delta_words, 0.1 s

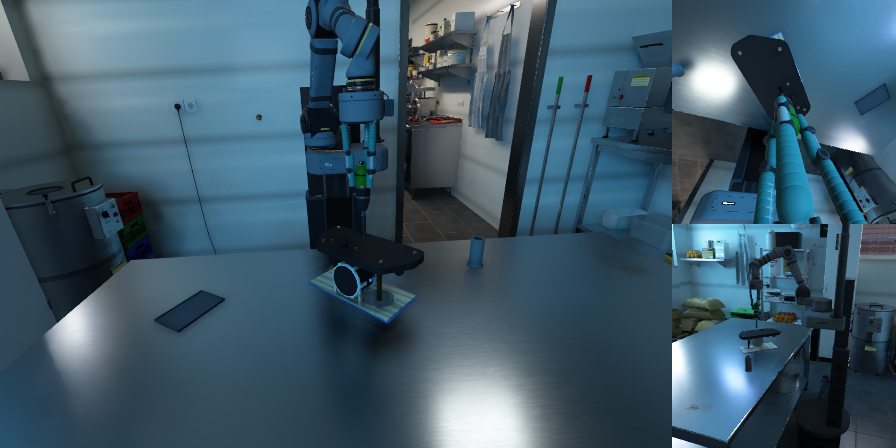R 55 195 766, 0 100 0, -43 0 -90, 35. Base. Camera 512, -2 37 93, 100 5 0

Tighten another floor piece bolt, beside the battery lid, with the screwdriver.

R left 44 up 4 away 15 tipaway 0 close 35
